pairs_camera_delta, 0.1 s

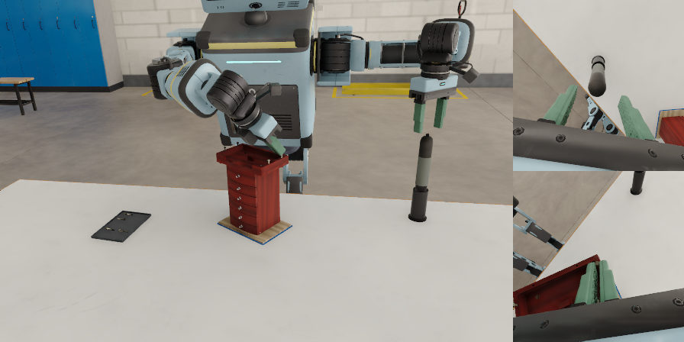R 52 -54 1018, 54 54 64, 58 32 -75, 6. L 430 -114 1043, 4 92 38, -88 21 -43, 62. Base. Camera 575, -4 -92 -38

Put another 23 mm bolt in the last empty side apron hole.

R: position x=-1 y=+1 z=-1 rotation rx=+0.0 ry=+0.0 rz=+0.1 grip=-6 | L: position x=+0 y=+0 z=+0 | base forward=+0 left=+0 turn_left=+0.0
